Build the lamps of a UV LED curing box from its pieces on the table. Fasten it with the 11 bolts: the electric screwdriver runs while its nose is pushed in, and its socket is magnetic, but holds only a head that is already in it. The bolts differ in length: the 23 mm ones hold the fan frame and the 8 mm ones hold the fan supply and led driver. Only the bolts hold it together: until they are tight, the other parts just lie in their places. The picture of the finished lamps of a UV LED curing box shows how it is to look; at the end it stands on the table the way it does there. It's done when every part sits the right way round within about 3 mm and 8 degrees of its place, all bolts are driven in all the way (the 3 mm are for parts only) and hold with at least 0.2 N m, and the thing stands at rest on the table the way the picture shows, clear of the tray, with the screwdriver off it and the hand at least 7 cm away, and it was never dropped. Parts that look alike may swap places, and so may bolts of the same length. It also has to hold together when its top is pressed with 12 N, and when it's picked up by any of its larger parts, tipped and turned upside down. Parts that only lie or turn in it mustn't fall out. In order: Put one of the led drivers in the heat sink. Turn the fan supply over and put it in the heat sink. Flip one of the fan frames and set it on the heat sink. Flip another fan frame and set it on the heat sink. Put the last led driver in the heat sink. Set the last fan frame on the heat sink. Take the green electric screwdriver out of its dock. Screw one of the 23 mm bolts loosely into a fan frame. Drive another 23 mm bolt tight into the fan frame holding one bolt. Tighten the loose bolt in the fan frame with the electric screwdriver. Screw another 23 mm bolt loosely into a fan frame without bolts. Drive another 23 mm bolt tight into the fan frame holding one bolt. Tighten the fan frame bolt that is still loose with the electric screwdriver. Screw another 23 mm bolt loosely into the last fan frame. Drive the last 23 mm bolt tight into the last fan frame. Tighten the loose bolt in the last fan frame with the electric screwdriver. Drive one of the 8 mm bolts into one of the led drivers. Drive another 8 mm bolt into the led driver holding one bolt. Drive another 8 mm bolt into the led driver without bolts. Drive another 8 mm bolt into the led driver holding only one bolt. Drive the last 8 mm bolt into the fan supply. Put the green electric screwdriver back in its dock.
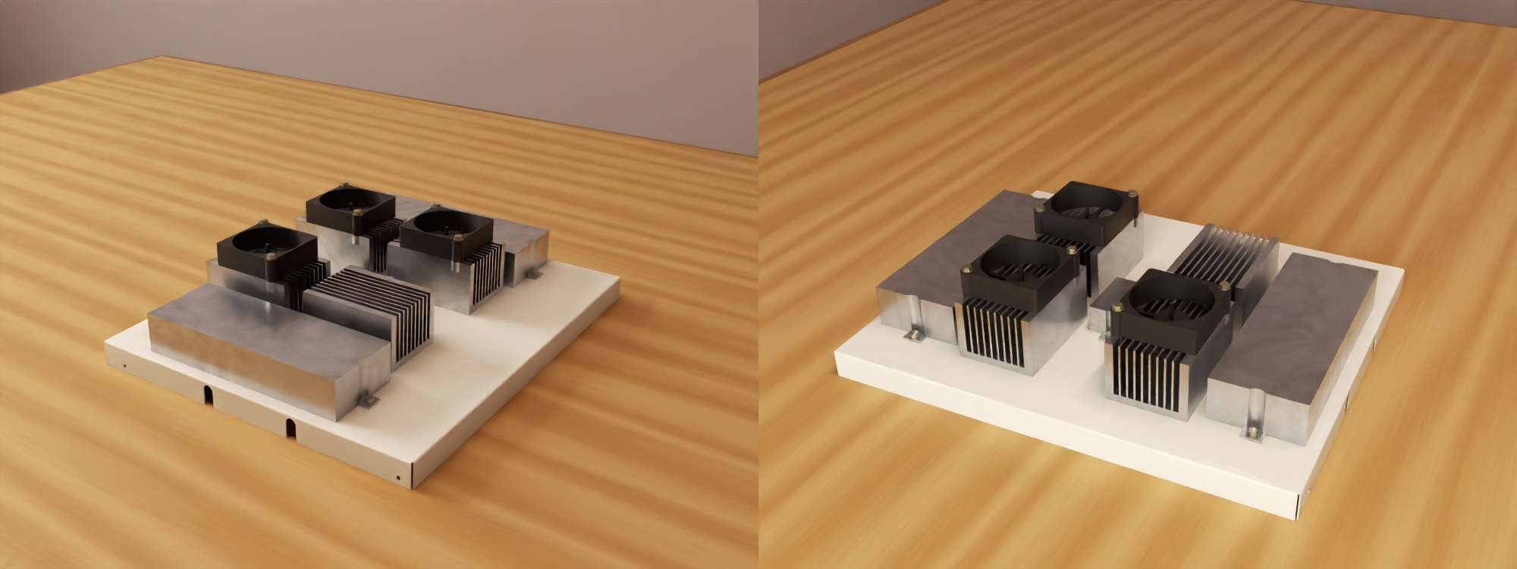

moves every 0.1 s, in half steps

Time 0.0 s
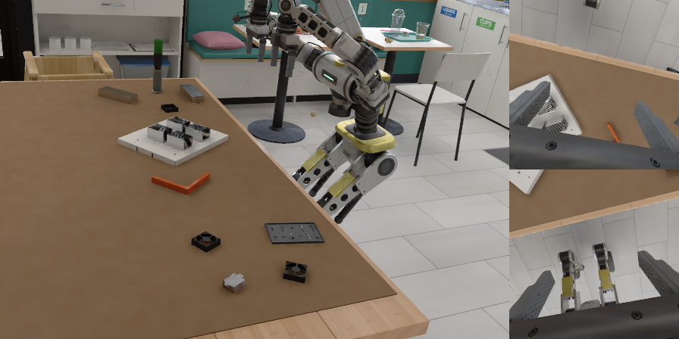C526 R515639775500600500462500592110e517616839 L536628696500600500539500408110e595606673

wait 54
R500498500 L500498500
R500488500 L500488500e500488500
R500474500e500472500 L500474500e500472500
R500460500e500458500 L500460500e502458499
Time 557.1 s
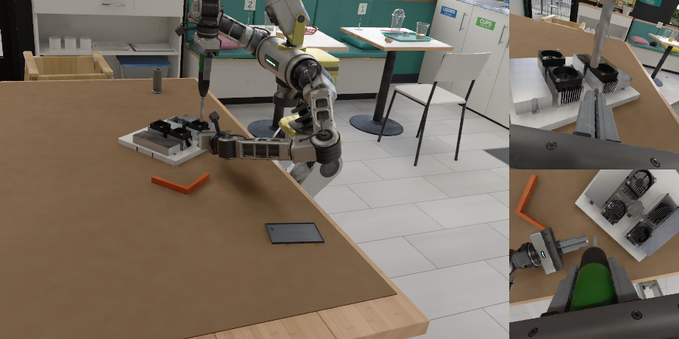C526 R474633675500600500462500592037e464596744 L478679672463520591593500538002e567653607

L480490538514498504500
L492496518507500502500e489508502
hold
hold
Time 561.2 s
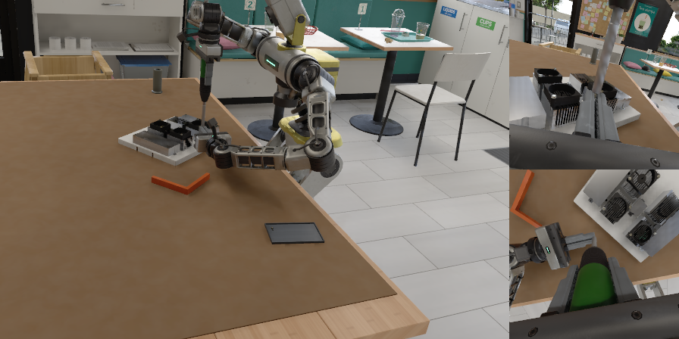C526 R475637676500600500462500592037e463598745 L475678677462500592592500538002e564661610

hold
hold
hold
hold
hold
hold
hold
hold
R500498500
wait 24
L500500500500500500514
L500500500500500500511
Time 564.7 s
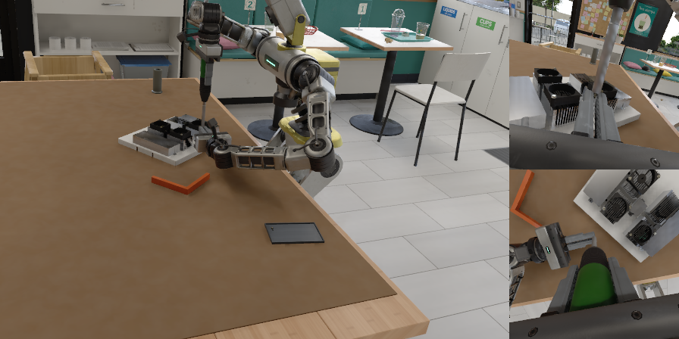C526 R475637676500600500461500592037e463598745 L475678677462500592592500538015e565661610

hold
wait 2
R500496500 L503500497
R500494500 L505500490
R492494497 L509500479
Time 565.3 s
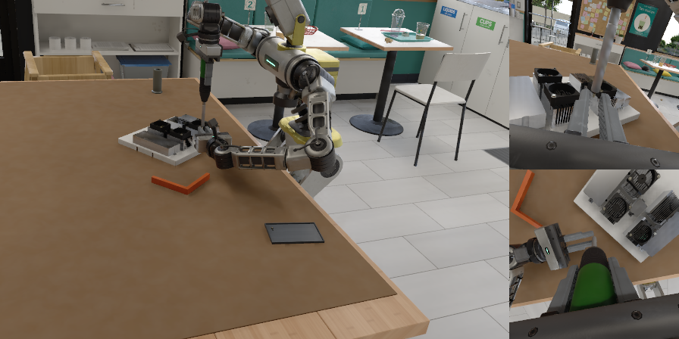C526 R475637676500600500462500592037e463598745 L476678676462500592592500538013e565661610

R478496493 L515502466496500498500
R457506487 L525508447489500496500
R438516480 L535514433479500494500
R428528478 L544518422470500489500
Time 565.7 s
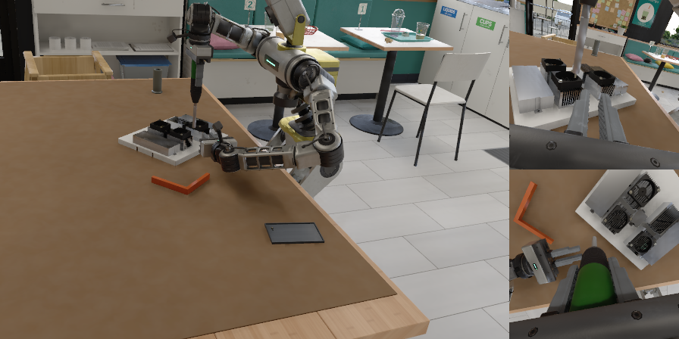C526 R466639673500600500461500592037e463600743 L481679665461509592592501539013e571654608

R432534479 L549518416464500486500
R451540486 L551520412463502487500
R472540492 L552522410461502489503
R489532496 L552522410460502487500
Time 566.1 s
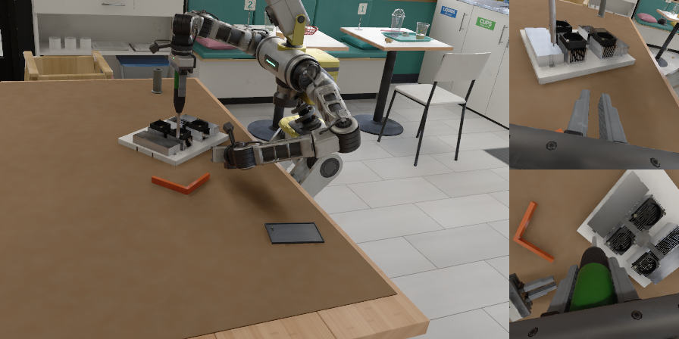C526 R455648670500600500461500592037e462606740 L492684645464538585593502538013e580641606

R499518498 L552520407461502486500
R500508500 L552518407461502486500
L551520409460502484497
L551520409460502484497
